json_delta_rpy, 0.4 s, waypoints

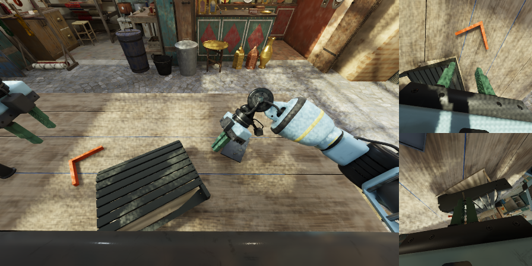R 465 -60 135, -31 59 -75, -95 -25 19, 6. L 434 437 256, 0 0 -100, 100 6 0, 46. Base. Head 0 50. Camera 194 0 537, 64 0 -77, 0 -100 0

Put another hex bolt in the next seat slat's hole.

{"right": {"position": {"x": -51.6, "y": 58.7, "z": 25.1}, "rotation": {"roll": 21.8, "pitch": -3.4, "yaw": 9.3}, "grip": 0.00}, "left": {"position": {"x": 0.1, "y": 0.1, "z": -0.1}}, "head": {"pan": -0.1, "tilt": 0.0}}
